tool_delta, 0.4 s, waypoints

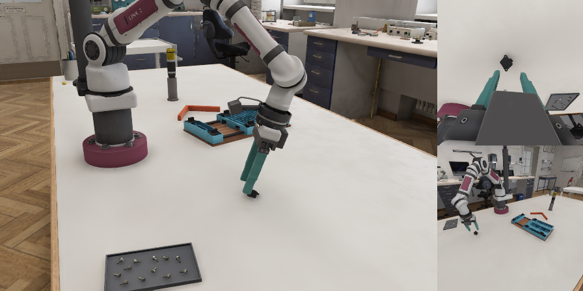R 60 384 734, -31 95 -1, 3 0 -100, 46. Camera 1186, 0 38 93, 100 0 0

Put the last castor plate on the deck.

R493501499531478569500
